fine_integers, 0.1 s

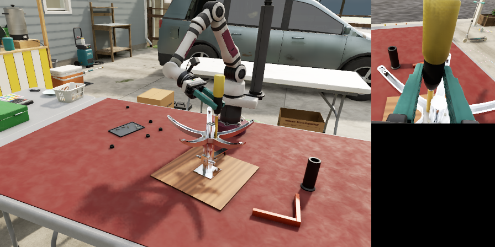R 401 25 265, 40 86 -31, 91 -42 0, 29. Camera 1217 218 557, -86 -32 -40, -36 93 3
40061,2495,26522,-17989,-11487,-13005,2949

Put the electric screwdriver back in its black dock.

40031,2538,26348,-18022,-11529,-12976,0
